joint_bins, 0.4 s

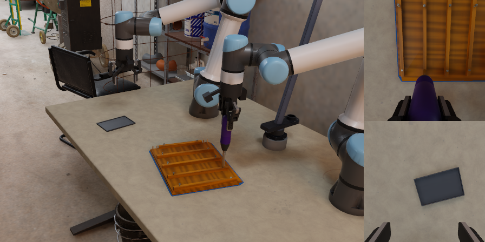R joints -34 -14 124 111 90 66, 441 -509 961, 0 0 -100, 99 -17 0, 84. L joints 36 -5 115 110 90 20, 327 59 972, 0 -1 -100, -27 -96 1, 36. Camera 1157 989 1547, -51 -75 -43, -83 55 4

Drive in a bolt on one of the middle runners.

128 128 128 128 128 128 251 128 129 128 129 128 128 78
